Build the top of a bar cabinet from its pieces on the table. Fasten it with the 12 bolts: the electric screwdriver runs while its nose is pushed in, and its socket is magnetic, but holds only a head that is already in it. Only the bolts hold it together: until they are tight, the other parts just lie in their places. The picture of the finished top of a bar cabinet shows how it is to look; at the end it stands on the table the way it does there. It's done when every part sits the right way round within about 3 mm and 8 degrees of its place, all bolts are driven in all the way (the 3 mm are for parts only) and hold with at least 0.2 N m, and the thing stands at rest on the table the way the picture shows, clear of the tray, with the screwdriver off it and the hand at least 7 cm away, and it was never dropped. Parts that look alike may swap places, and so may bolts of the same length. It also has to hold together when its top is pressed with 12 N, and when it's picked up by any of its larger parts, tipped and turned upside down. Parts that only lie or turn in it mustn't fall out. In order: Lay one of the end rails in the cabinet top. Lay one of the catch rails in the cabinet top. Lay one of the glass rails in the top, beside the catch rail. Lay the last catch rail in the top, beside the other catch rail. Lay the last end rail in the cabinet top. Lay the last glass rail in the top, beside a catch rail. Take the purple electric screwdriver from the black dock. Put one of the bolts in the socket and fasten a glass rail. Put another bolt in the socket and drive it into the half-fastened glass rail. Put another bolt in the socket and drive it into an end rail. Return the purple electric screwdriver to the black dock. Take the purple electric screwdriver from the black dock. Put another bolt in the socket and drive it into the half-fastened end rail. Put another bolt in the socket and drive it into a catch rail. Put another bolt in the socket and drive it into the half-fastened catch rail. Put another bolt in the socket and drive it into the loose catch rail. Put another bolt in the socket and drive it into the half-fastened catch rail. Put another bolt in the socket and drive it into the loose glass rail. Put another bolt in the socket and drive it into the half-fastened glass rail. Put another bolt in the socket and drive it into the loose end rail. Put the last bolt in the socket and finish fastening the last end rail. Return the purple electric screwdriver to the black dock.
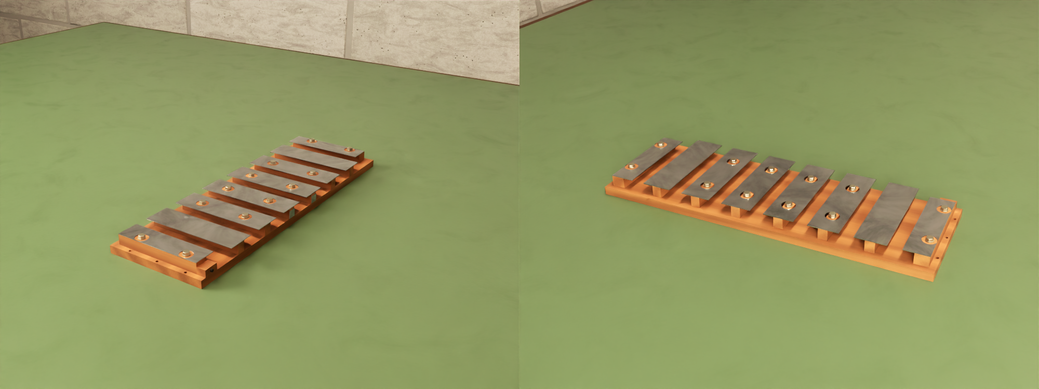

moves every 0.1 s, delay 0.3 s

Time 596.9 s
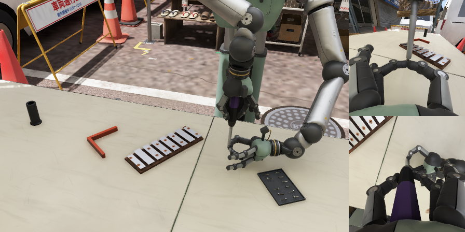C533 R548649474499600501597501526022t500479644i523577645m500518645r477578645e507553532 L547683474400499498498500600000t500509628i523422645m500495630r477422645e653637533

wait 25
R499498502
R500497502
R500496501499501500500
R499495501499504500500
R499495502500507500500
R499497502500508500500
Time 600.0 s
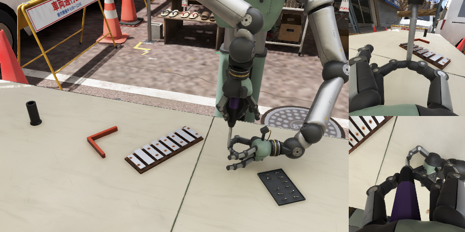C533 R548649474499600501597501526022t500479644i523577645m500518645r477578645e507553532 L547683474400499498498500600000t500509628i523422645m500495630r477422645e653637533

R499498502500506500500
R499498501
hold
hold
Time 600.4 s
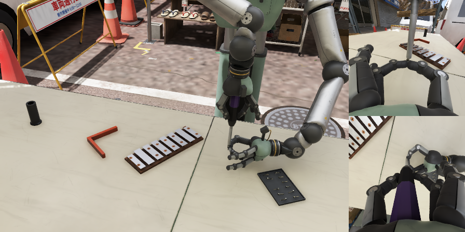C533 R548648474499600501599501516022t500479644i523577645m500518645r477578645e507554532 L547683474400499498498500600000t500509628i523422645m500495630r477422645e653637533

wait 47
R499499502
hold
R499501502
R499502502
R498502502
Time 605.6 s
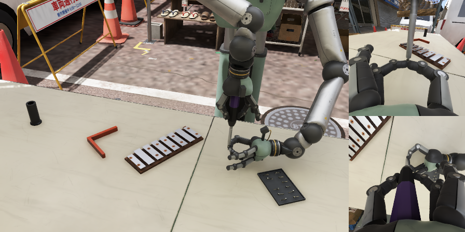C533 R548648474499600501599501515022t500479644i523577645m500518645r477578645e507554532 L547683474400499498498500600000t500509628i523422645m500495630r477422645e653637533

hold
R499499502
hold
hold
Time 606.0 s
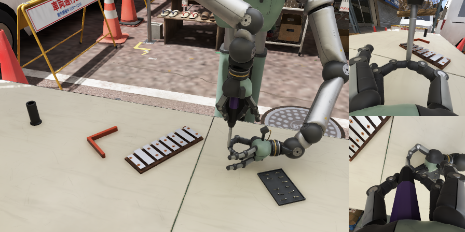C533 R547650474499600501599501515022t500479644i523577645m500518645r477578645e506554532 L547683474400500498498500600000t500509628i523422645m500495630r477422645e653637533

hold
hold
Lm500505497
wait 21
R499498502
R499497502
hold
R500497502
hold
hold
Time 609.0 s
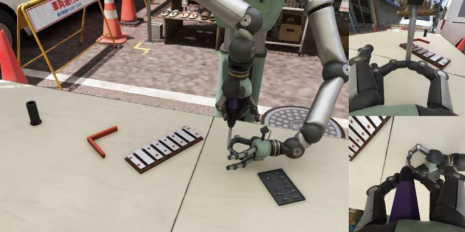C533 R547649474499600501599501515022t500479644i523577645m500518645r477578645e506554532 L547683474400499498498500600000t500509628i523422645m500495630r477422645e653637533

R499498502
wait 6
R500497502500499500500
R500496501500495500500
R500496501500486500500
R500497502499480500500
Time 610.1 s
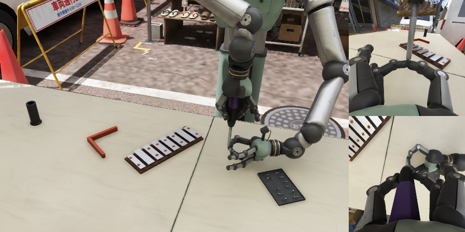C533 R547649474499600501599501515022t500479644i523577645m500518645r477578645e506554532 L547683474400499498498500600000t500509628i523422645m500495630r477422645e653637533

R500497502500480500500e506493501
R500498502500484500500
R500498501500492500500
hold
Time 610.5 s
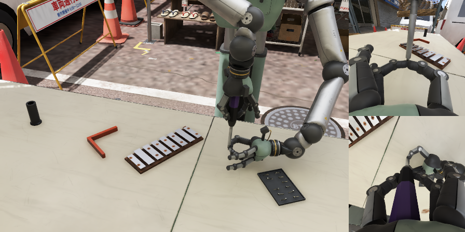C533 R548648474499600500593501537022t500479644i523577645m500518645r477578645e507552532 L547683474400499498498500600000t500509628i523422645m500495630r477422645e653637533

hold
hold
hold
hold
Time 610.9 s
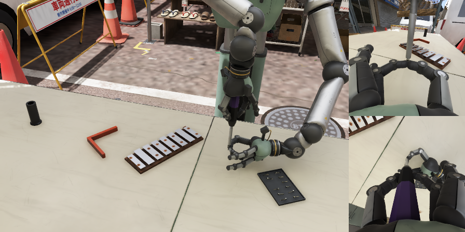C533 R548648474499600501589501546022t500479644i523577645m500518645r477578645e508551532 L547683474400499498498500600000t500509628i523422645m500495630r477422645e653638533

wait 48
R499500502
R499501502499499500500
R499502502
R499501502500500500500
hold
hold
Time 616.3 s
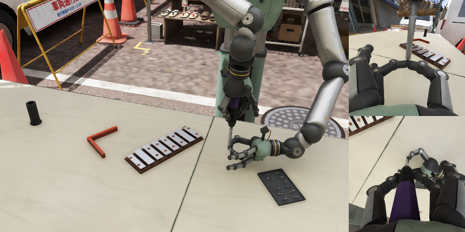C533 R548649474499600500588501547022t500479644i523577645m500518645r477578645e508551532 L547683474400499498498500600000t500509628i523422645m500495630r477422645e653638533

hold
hold
hold
R499499502
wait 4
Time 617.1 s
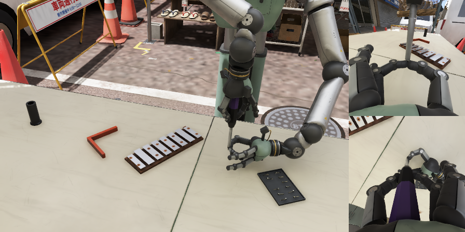C533 R548649474499600500588501547022t500479644i523577645m500518645r477578645e508551532 L547683474400499498498500600000t500509628i523422645m500495630r477422645e653638533

hold
Rm500465480
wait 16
R499498502
R499497502
hold
R500497502
hold
hold
hold
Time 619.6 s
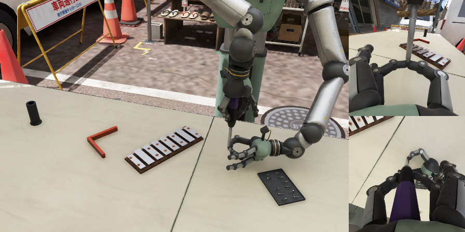C533 R548649474499600500588501547022t500479644i523577645m500518645r477578645e508551532 L547683474400499498498500600000t500509628i523422645m500495630r477422645e653637533

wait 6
R499498502
R499497502
R499496502500502500500
R499496502500507500500
R499496501500510500500
R499498501500510500500
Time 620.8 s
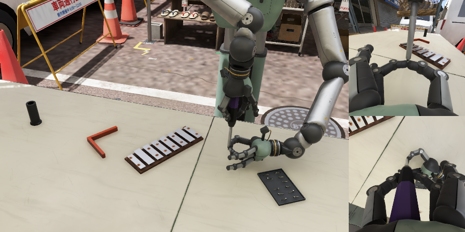C533 R548649474499600500588501547022t500479644i523577645m500518645r477578645e508551532 L547683474400499498498500600000t500509628i523422645m500495630r477422645e653638533

R499499502500507500500
R499499502500503500500
R499498502500501500500
hold
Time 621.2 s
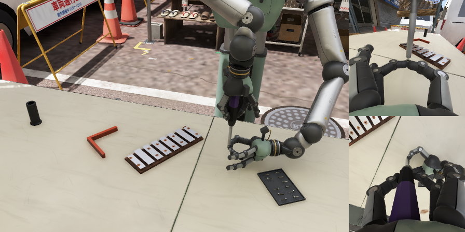C533 R548648474499600501594501534022t500479644i523577645m500518645r477578645e507552532 L547683474400499498498500600000t500509628i523422645m500495630r477422645e653638533

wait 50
R499499502
R499500502
R499501502
R499501501
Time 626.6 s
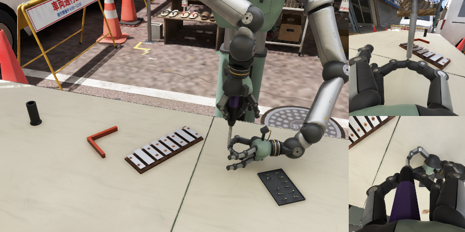C533 R547648474499600501594501533022t500479644i523577645m500518645r477578645e507552532 L547683474400499498498500600000t500509628i523422645m500495630r477422645e653638533

R499501501
hold
hold
hold
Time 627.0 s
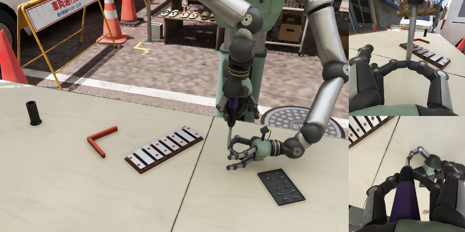C533 R547649474499600501594501533022t500479644i523577645m500518645r477578645e507553532 L547683474400499498498500600000t500509628i523422645m500495630r477422645e653638533

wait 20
Rt500524489
hold
hold
hold
hold
hold
R499499502
hold
hold
R500498502
R500497502
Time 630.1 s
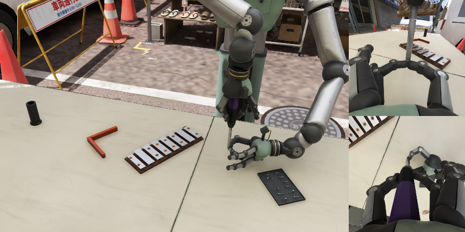C533 R547650474499600501594501533022t500479644i523577645m500518645r477578645e507553532 L547683474400499498498500600000t500509628i523422645m500495630r477422645e653638533

hold
R499497502
hold
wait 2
R500498502
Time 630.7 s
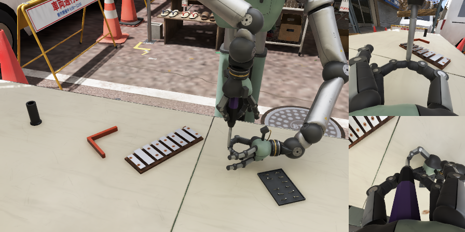C533 R547649474499600501594501533022t500479644i523577645m500518645r477578645e507553532 L547683474400499498498500600000t500509628i523422645m500495630r477422645e653638533

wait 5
R499497501500499500500
R499496501500498500500
R500495502500491500500
R500496502500480500500
R500497502501477500500
R500497502501481499500
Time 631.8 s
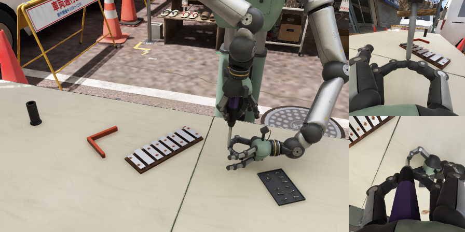C533 R547649474499600501594501534022t500479644i523577645m500518645r477578645e507552532 L547683474400499498498500600000t500509628i523422645m500495630r477422645e653638533

R499498501500488499500 Lt500497499
hold
R499498502
Lt500497498
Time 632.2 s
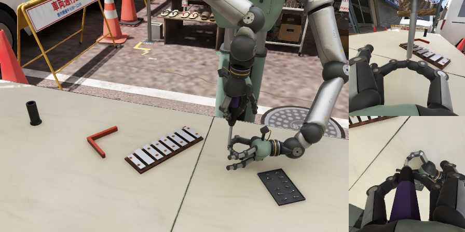C533 R548648474499600501579500562022t500479644i523577645m500518645r477578645e509550532 L547683474400499498498500600000t500509628i523422645m500495630r477422645e653638533

hold
hold
hold
hold
hold
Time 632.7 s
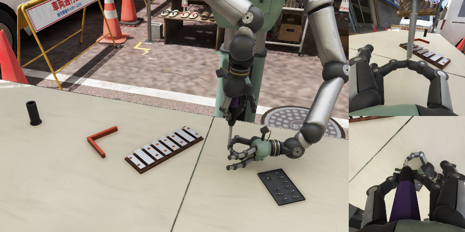C533 R548648474499600501577500563022t500479644i523577645m500518645r477578645e508550532 L547683474400499498498500600000t500509628i523422645m500495630r477422645e653638533

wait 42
Rm500465481
hold
hold
hold
R499499501
R499501501500499500500
R499502501
R499502502
hold
R499499502
hold
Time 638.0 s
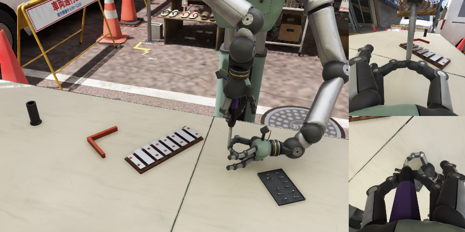C533 R548649474499600501577500564022t500479644i523577645m500518645r477578645e509550532 L547683474400499498498500600000t500509628i523422645m500495630r477422645e653638533

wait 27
R499497501
R500496501
hold
hold
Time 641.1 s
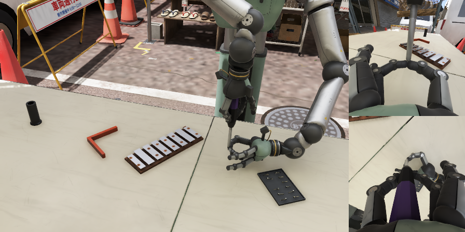C533 R547649474499600502577500564022t500479644i523577645m500518645r477578645e509551532 L547683474400499498498500600000t500509628i523422645m500495630r477422645e653638533

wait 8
R499497502
R499496502
R500496502500496500500
R500497502500489500500e506495501
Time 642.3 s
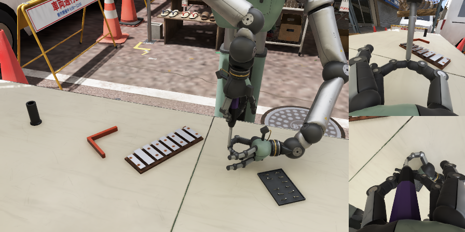C533 R548649474499600501577500564022t500479644i523577645m500518645r477578645e509550532 L547683474400499498498500600000t500509628i523422645m500495630r477422645e653638533

R500497502499485500500
R500497502499486501500
R499498502500490501500
R499499502500495500500
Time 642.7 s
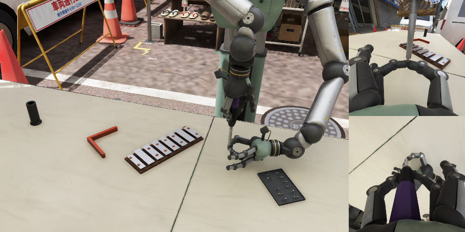C533 R548648474499600501567500574022t500479644i523577645m500518645r477578645e510548533 L547683474400500498498500600000t500509628i523422645m500495630r477422645e653638533

hold
hold
hold
hold
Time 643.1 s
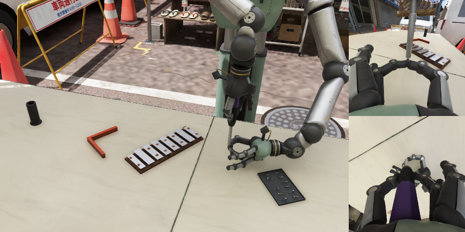C533 R548648474498600501560501580022t500479644i523577645m500518645r477578645e510547533 L547683474400499498498500600000t500509628i523422645m500495630r477422645e653638533

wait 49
R500500502
R500501502
R500502502
R499502502
hold
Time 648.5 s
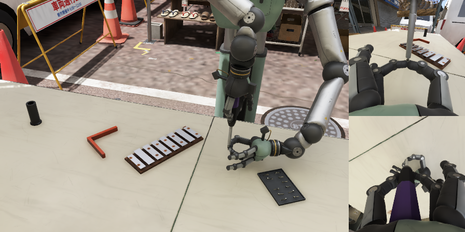C533 R548649474498600501560501580022t500479644i523577645m500518645r477578645e510548533 L547683474400499498498500600000t500509628i523422645m500495630r477422645e653638533

hold
hold
hold
hold
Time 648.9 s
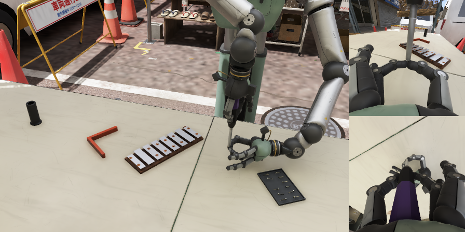C533 R548650474498600501560501580022t500479644i523577645m500518645r477578645e510548533 L547684474400500498498500600000t500509628i523422645m500495630r477422645e653638533

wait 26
R499497501
hold
hold
R500498502
hold
hold
hold
hold
hold
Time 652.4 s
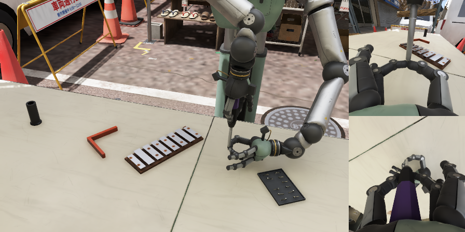C533 R548649474498600501560501580022t500479644i523577645m500518645r477578645e510548533 L547683474400499498498500600000t500509628i523422645m500495630r477422645e653638533

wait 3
R499497502
R499496502500499500500
R498496501500494500500
R498496501501487499500
R499496501501485499500
R499497501500487500500
R499498502500491500500
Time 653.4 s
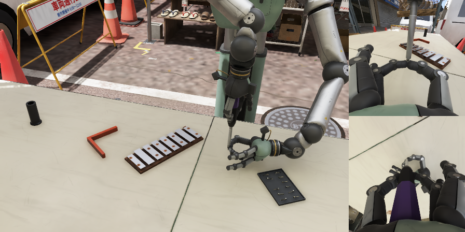C533 R548648474498600501555500584022t500479644i523577645m500518645r477578645e511547533 L547683474400499498498500600000t500509628i523422645m500495630r477422645e653638533

R499499502
hold
hold
hold
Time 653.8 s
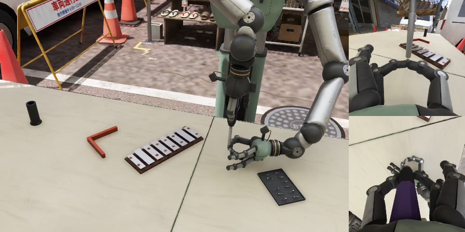C533 R548648474499600501540499592022t500479644i523577645m500518645r477578645e511546533 L547683474400499498498500600000t500509628i523422645m500495630r477422645e653638533

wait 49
R500499502
R500501502
R500502502
R499501502
R499500502
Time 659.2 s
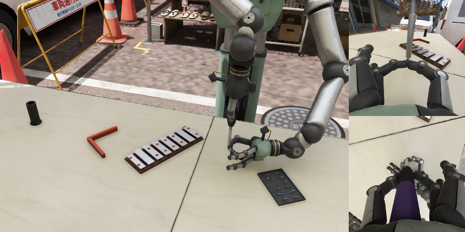C533 R548648474499600502540499592022t500479644i523577645m500518645r477578645e511546533 L547683474400499498498500600000t500509628i523422645m500495630r477422645e653638533

hold
hold
hold
hold
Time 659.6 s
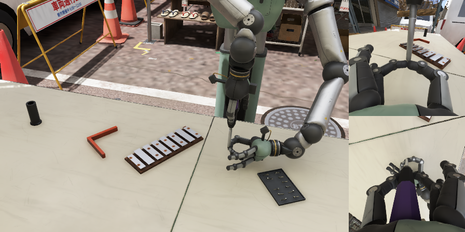C533 R548649474499600502540499592022t500479644i523577645m500518645r477578645e511547533 L547683474400499498498500600000t500509629i523422645m500495630r477422645e653638533

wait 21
Lm500505498
hold
hold
R500497502
R500496502
hold
hold
hold
hold
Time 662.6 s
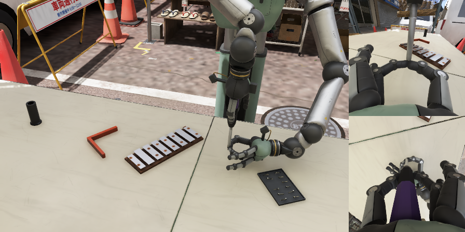C533 R548649474499600502540499592022t500479644i523577645m500518645r477578645e511546533 L547683474400499498498500600000t500509629i523422645m500495630r477422645e653638533

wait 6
R499498501500501500500
R499496501500505500500
R499496502499513500500
R499497502499527500500
R499498502499537500500
R499498502499535500500
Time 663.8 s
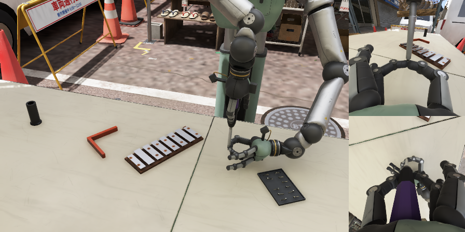C533 R548648474499600502546499589022t500479644i523577645m500518645r477578645e511547533 L547683474400499498498500600000t500509629i523422645m500495630r477422645e653638533

R500498502500526500500
R500498502500513500500
Lm500505497
hold
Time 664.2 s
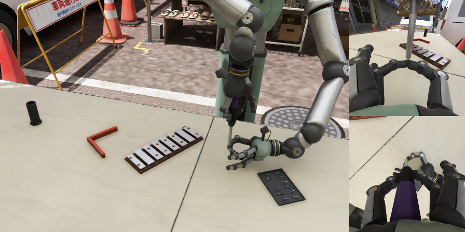C533 R547648474499600501579500561022t500479644i523577645m500518645r477578645e508550532 L547683474400500498498500600000t500509629i523422645m500495630r477422645e653638533

R500498501500500500500
Re506498499
hold
R499498502
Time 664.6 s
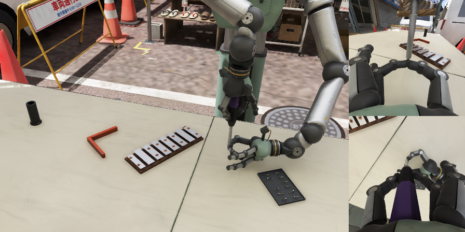C533 R548648474499600501586500551022t500479644i523577645m500518645r477578645e508551532 L547683474400499498498500600000t500509629i523422645m500495630r477422645e653638533

hold
hold
hold
hold
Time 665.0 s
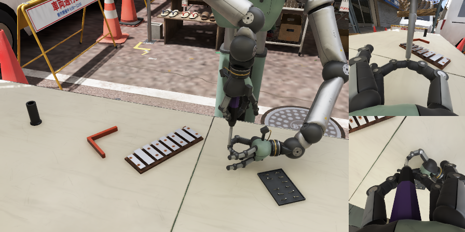C533 R548648474499600501586500551022t500479644i523577645m500518645r477578645e508550532 L547683474400499498498500600000t500509629i523422645m500495630r477422645e653637533

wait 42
R499499502
R498500502
R498501502
R499503502
R499503502
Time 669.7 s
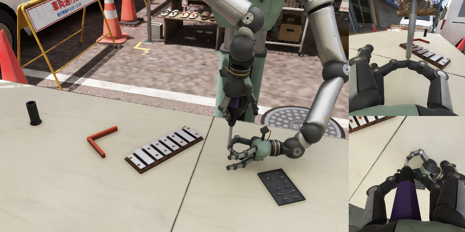C533 R548648474499600501586500551022t500479644i523577645m500518645r477578645e508550532 L547683474400499498498500600000t500509629i523422645m500495630r477422645e653637533

hold
hold
hold
hold
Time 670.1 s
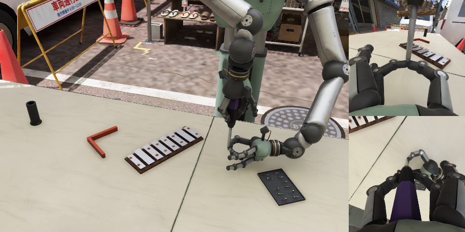C533 R547650474499600501586500551022t500479644i523577645m500518645r477578645e508551532 L547684474400500498498500600000t500509629i523422645m500495630r477422645e653637533

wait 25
R499498502
R499496502
hold
hold
hold
hold
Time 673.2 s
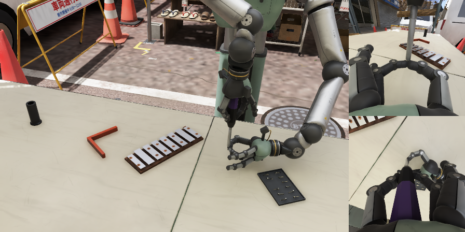C533 R547649474499600501586500551022t500479644i523577645m500518645r477578645e508551532 L547683474400499498498500600000t500509629i523422645m500495630r477422645e653637533

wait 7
R500496501500501500500
R500495501500504500500
R500496502500510500500
R499497502500516500500
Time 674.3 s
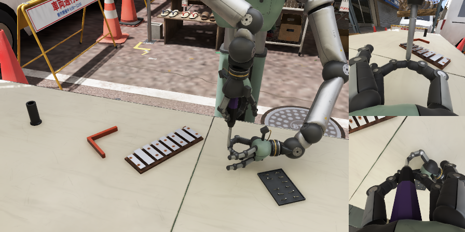C533 R547649474499600501586500550022t500479644i523577645m500518645r477578645e508551532 L547683474400499498498500600000t500509629i523422645m500495630r477422645e653637533

R500498501500516500500
R500498501500512500500
hold
hold
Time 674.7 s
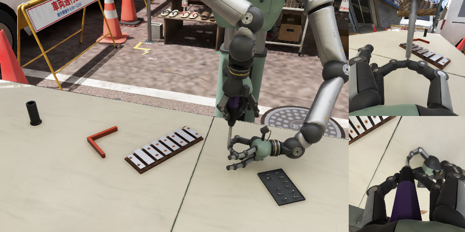C533 R547648474499600501595500533022t500479644i523577645m500518645r477578645e508552532 L547683474400500498498500600000t500509629i523422645m500495630r477422645e653637533

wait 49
R499499502
R499499503500501500500
R499500503
R500502502
